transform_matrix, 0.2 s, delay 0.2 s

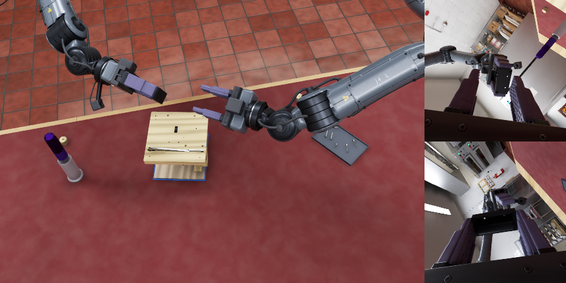R 397 -25 337, 0 100 -9, -46 -7 -89, 59. L 354 81 321, 1 -99 -13, 89 7 -44, 45. Base. Camera 874 406 1078, -47 -28 -84, -46 89 -4
right matrix: 0.890 -0.455 0.003 0.397 -0.042 -0.075 0.996 -0.025 -0.453 -0.887 -0.086 0.337; gripper: 0.059
left matrix: -0.450 0.893 0.014 0.354 0.107 0.069 -0.992 0.081 -0.887 -0.445 -0.127 0.321; gripper: 0.045
base: 0.000 0.000 0.000

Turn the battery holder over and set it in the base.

right matrix: 0.974 -0.226 0.003 0.392 -0.109 -0.459 0.882 -0.022 -0.198 -0.859 -0.472 0.290; gripper: 0.049
left matrix: -0.363 0.932 0.011 0.277 0.345 0.145 -0.927 0.128 -0.866 -0.333 -0.374 0.274; gripper: 0.048
